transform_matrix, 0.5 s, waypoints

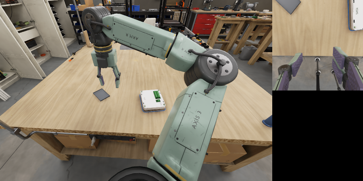R 641 144 259, 0 0 -100, -1 -100 0, 60. Base. Camera 240 5 566, 75 3 -66, 5 -100 0
matrix: 1.000 -0.009 0.001 0.641 -0.009 -1.000 0.002 0.144 0.001 -0.002 -1.000 0.259; gripper: 0.060
base: 0.000 0.000 0.000

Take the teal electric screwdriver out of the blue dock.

matrix: 1.000 -0.010 0.001 0.641 -0.010 -1.000 0.004 0.143 0.001 -0.004 -1.000 0.259
base: 0.012 -0.049 0.000
